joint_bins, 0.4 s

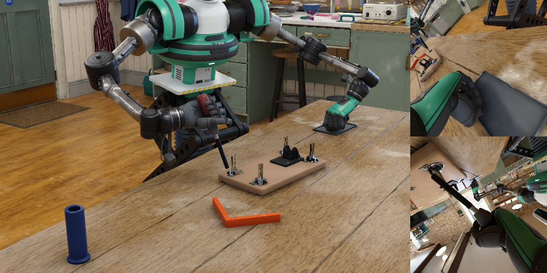R joints 41 65 -42 69 -11 80 -37, 554 -327 199, 74 61 28, -55 79 -27, 0, tips 35 63 103, 19 37 70, 6 35 70, -9 31 65, -21 29 63. L joints 48 50 -47 80 98 -87 -88, 459 255 -2, -6 3 -100, 28 96 1, 0, tips 18 -41 105, 19 -55 107, 6 -44 65, -10 -42 57, -22 -41 52. Torso joints 223. Base. Camera 1612 -1290 594, -73 60 -31, 64 77 -1

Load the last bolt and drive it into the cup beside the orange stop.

128 128 128 128 128 128 128 0 128 128 128 128 128 128 128 128 128 128 128 128 128 128 128 128 127 128 127 128 128 127 0 128 127 128 128 128 128 128 127 127 128 128 128 128 128 128 128 128 128 128
